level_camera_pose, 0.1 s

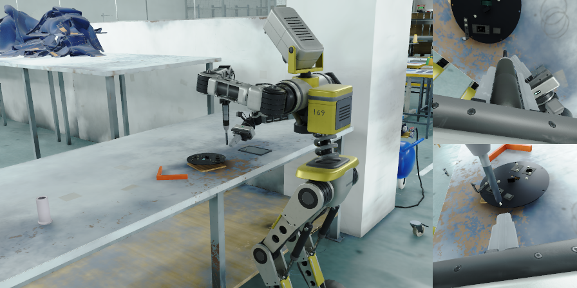R 58 581 2039, -61 47 -64, -72 0 69, 0. L 35 437 2007, 1 100 1, 14 -1 99, 30. Base. Camera 649, -1 27 96, 100 3 0
R515645760439547436428500569000 L509609752501600501514499599030 B500500500

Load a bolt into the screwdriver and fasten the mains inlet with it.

R508643756444550434424499565000 L502611744501600501514499599020
